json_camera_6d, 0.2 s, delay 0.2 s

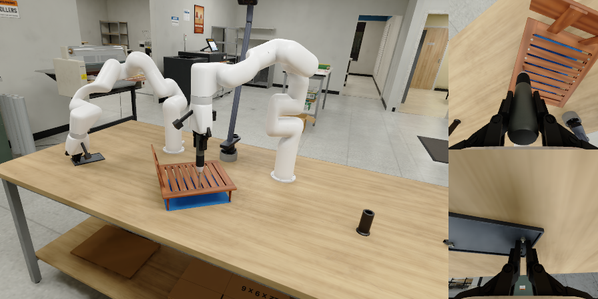R -755 40 1397, -35 75 56, -59 28 -75, 8. L -90 -27 1021, -6 92 38, -58 -34 74, 31. Camera 646, 5 -92 -38
{"right": {"position": [-0.755, 0.040, 1.397], "rotation": [0.723, 0.597, -0.347, -0.593, 0.280, -0.755], "gripper": 0.008}, "left": {"position": [-0.090, -0.027, 1.021], "rotation": [-0.814, 0.174, -0.554, -0.578, -0.339, 0.742], "gripper": 0.031}}

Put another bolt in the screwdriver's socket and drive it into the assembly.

{"right": {"position": [-0.755, 0.040, 1.397], "rotation": [0.724, 0.596, -0.348, -0.593, 0.280, -0.755], "gripper": 0.009}, "left": {"position": [-0.087, -0.027, 1.021], "rotation": [-0.814, 0.166, -0.557, -0.578, -0.339, 0.743], "gripper": 0.000}}
